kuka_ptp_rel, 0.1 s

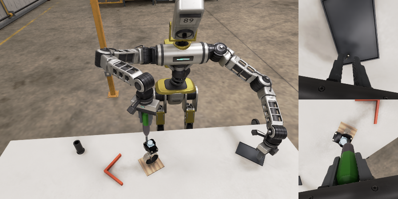R joints 117 43 -109 88 -71 91 67, 484 -231 355, 1 -1 -100, -42 -91 0, 30. L joints 59 47 -74 58 -104 73 -145, 513 395 43, 0 -1 -100, -42 91 -1, 20. Torso joints 457. Base. Camera 1019 -227 944, -76 2 -65, 5 100 -3

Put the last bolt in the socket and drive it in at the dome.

R: PTP_REL {A1 0.38, A2 -0.05, A3 0.23, A4 -0.13, A5 0.23, A6 0.51, A7 -0.01}
R: GRIP(0.9)
L: PTP_REL {A1 -0.41, A2 -0.51, A3 0.00, A4 -1.06, A5 0.00, A6 -0.65, A7 0.30}
L: GRIP(13.8)
